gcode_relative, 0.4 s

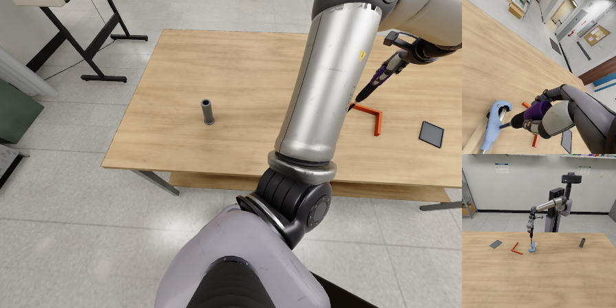R 127 -670 227, 7 5 -100, 24 -97 -4, 26, tips 14 18 105, 21 55 105, 6 58 105, -8 36 47. Base. Head -40 64. Camera 97 -43 559, 34 -28 -90, -64 -77 0

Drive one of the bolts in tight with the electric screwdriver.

G91 G1 X0.6 Y0.0 Z-4.2 A0.0 B0.0 C0.0 S11.0
